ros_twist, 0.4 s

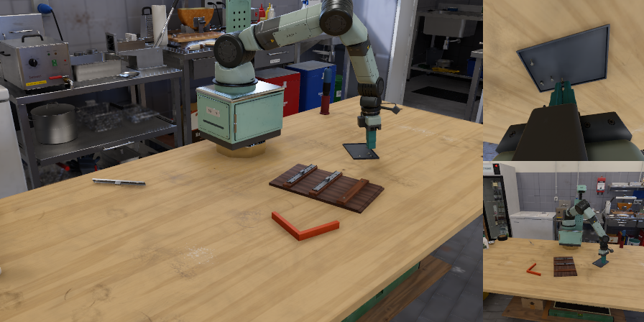R 351 338 33, 8 9 -99, -76 65 -1, 5. Camera 1220 -1065 647, -69 60 -40, 66 75 0

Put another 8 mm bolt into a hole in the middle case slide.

twist: {linear: {x: 0.042, y: -0.120, z: 0.068}, angular: {x: -0.38, y: -0.24, z: -0.87}}
gripper: {position: 0.005}
